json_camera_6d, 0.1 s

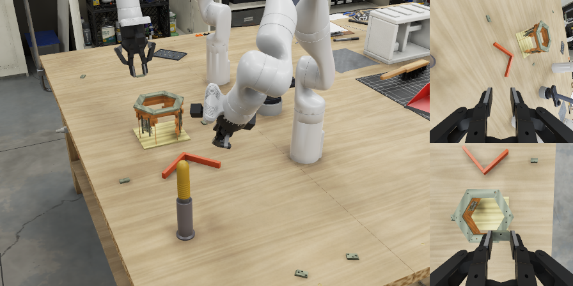R -244 -238 1540, 11 94 31, -92 22 -34, 28. L 10 -25 1187, -27 34 90, 8 -92 38, 30. Camera 827, 0 -86 -51
{"right": {"position": [-0.244, -0.238, 1.540], "rotation": [0.387, 0.249, -0.888, -0.916, 0.216, -0.338], "gripper": 0.028}, "left": {"position": [0.010, -0.025, 1.187], "rotation": [-0.960, -0.173, -0.222, 0.079, -0.923, 0.376], "gripper": 0.030}}

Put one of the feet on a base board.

{"right": {"position": [-0.252, -0.191, 1.539], "rotation": [0.399, 0.417, -0.817, -0.917, 0.211, -0.340], "gripper": 0.000}, "left": {"position": [0.039, 0.012, 1.162], "rotation": [-0.969, -0.195, -0.150, 0.101, -0.871, 0.481], "gripper": 0.030}}
